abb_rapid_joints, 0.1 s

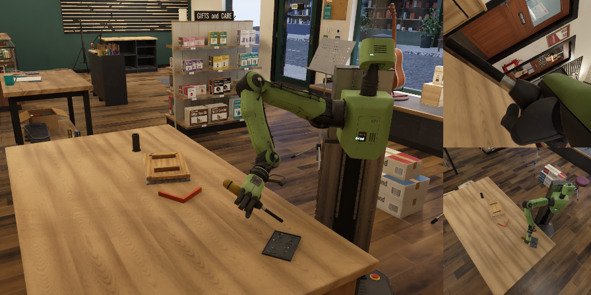R joints -43 126 116 -52 110, 548 -438 129, 34 -46 -82, 93 3 37, 0, tips 35 64 103, 20 37 68, 5 36 68, -9 33 62. Torso joints 574. Base. Camera 1618 -327 750, -93 -15 -34, -16 99 1
MoveAbsJ [-42.8,125.5,116.3,-51.6,109.9], vmax, fine, tool0;
g_MoveTo 0.0;
Set_thumb [35.5,63.6,102.7];
Set_index [19.8,37.1,68.5];
Set_middle [5.0,35.9,68.0];
Set_ring [-9.4,33.3,61.9];
Set_torso [573.6];
Set_base [0.0,0.0,0.0];

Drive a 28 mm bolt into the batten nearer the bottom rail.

MoveAbsJ [-43.0,125.6,116.2,-51.5,110.0], vmax, fine, tool0;
Set_thumb [34.7,65.4,101.7];
Set_index [21.2,46.8,56.7];
Set_middle [5.3,43.5,58.6];
Set_ring [-10.3,41.2,55.8];
Set_torso [545.5];
